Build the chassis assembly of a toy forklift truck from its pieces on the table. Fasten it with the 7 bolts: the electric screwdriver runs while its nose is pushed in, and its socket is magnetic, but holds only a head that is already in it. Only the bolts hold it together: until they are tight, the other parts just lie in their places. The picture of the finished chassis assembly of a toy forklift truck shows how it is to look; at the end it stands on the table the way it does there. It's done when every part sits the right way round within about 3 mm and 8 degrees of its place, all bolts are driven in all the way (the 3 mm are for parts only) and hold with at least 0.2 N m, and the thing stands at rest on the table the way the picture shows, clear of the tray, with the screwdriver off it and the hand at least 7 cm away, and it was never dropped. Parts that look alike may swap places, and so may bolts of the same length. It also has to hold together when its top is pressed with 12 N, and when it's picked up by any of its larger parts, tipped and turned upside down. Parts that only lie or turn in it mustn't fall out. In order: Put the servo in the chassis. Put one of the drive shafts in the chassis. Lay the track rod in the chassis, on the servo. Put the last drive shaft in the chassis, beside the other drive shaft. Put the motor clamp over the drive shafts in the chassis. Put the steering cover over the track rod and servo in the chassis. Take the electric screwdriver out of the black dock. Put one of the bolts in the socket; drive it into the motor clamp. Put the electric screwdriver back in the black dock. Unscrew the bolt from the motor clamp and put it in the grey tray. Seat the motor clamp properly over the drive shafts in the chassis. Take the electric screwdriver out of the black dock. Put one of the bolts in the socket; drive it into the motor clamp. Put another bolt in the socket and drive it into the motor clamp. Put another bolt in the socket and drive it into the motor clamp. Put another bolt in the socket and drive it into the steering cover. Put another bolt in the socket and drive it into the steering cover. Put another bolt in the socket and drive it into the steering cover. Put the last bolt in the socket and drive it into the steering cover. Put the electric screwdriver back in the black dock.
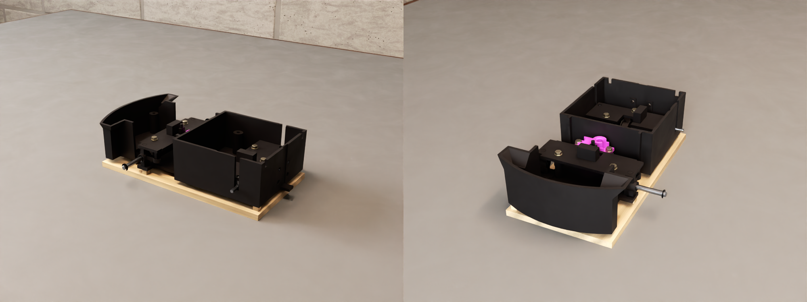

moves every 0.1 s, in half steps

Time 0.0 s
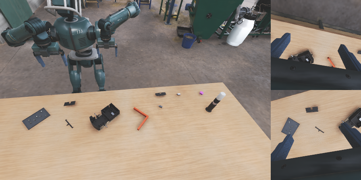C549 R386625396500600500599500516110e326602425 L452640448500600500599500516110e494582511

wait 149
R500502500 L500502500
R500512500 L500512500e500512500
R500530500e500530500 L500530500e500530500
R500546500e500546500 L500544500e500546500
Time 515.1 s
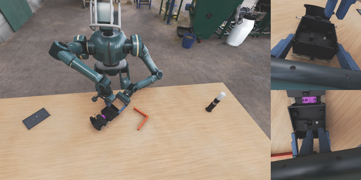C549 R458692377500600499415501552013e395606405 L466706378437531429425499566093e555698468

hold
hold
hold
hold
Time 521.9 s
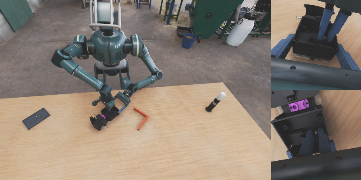C549 R458708377500600500426500568013e396616401 L466706378437531429425499566093e555697468

hold
R498500501
hold
hold
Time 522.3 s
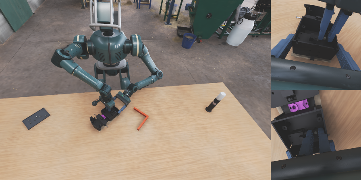C549 R457708377500600500426500568013e396616401 L466706378437531429425499566093e555697468

hold
hold
hold
hold
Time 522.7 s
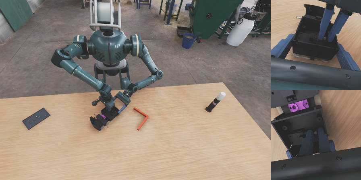C549 R457708377500600500426500568013e396616401 L466706378437531429425499566093e555697468

hold
hold
R500502500
hold
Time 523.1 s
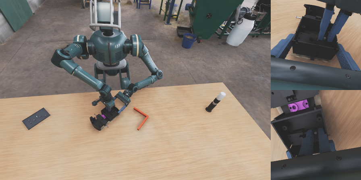C549 R457708377500600500426500568013e396616401 L466706378437531429425499566093e555697468

hold
hold
hold
hold
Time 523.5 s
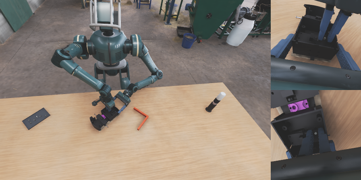C549 R457708377500600500426500568013e396616401 L466706378437531429425499566093e555697468

R500500500500500500487
hold
hold
hold
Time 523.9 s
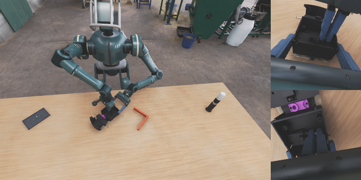C549 R457708377500600500426500568006e396616401 L466706379437531429425499566093e555697468

hold
hold
hold
hold
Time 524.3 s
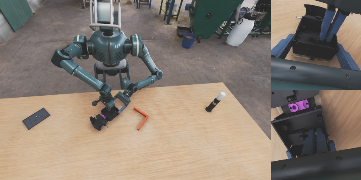C549 R457708377500600500426500568006e396616401 L466706379437531429425499566093e555697468

hold
hold
hold
hold
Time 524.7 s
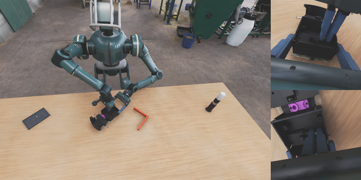C549 R457708377500600500426500568006e396616401 L466706379437531429425499566093e555697468

hold
hold
hold
hold
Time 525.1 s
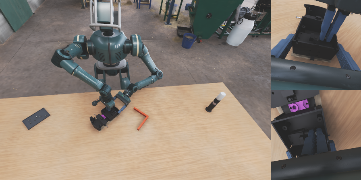C549 R457708377500600500426500568006e396616401 L466706379437531429425499566093e555697468

hold
hold
hold
hold
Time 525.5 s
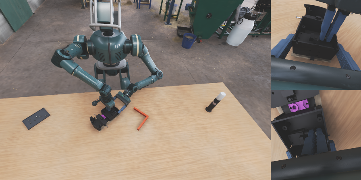C549 R457708377500600500426500568006e396616401 L466706379437531429425499566093e555697468

hold
hold
hold
hold
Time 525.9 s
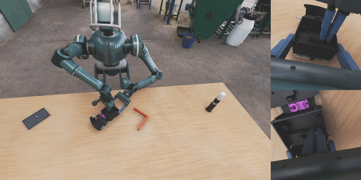C549 R457708377500600500426500568006e396616401 L466706379437531429425499566093e555697468

hold
hold
hold
hold
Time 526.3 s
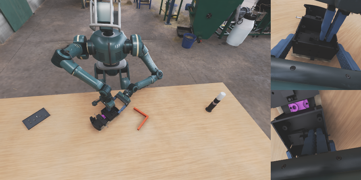C549 R457708377500600500426500568006e396616401 L466706379437531429425499566093e555697468

hold
hold
hold
hold
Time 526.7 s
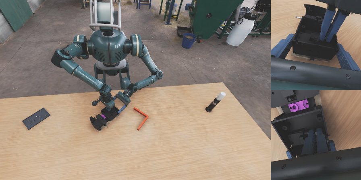C549 R457708377500600500426500568006e396616401 L466706379437531429425499566093e555697468

hold
hold
hold
hold
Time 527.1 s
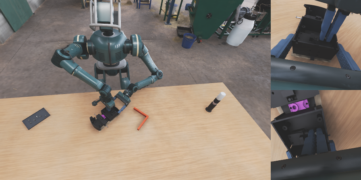C549 R457708377500600500426500568006e396616401 L466706379437531429425499566093e555697468

hold
hold
hold
hold
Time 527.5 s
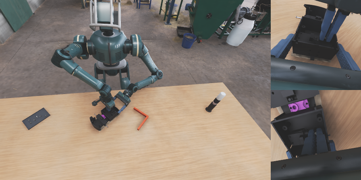C549 R457708377500600500426500568006e396616401 L466706379437531429425499566093e555697468

hold
R500500500500494500500
R500500500500482500500
R500500500500474500500
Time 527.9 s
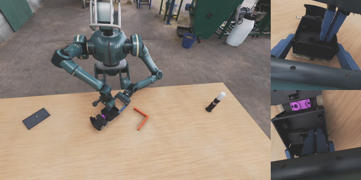C549 R457708377500600500421500561006e396616401 L466706379437531429425499566093e555697468

R500500500500472500500
R500500500500472500500
R500500500500472500500
R500500500500478500500
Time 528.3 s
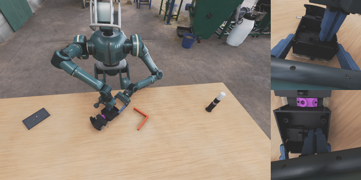C549 R457708377500600500411500546006e395617400 L466706379437531429425499566093e555697468

hold
hold
hold
hold
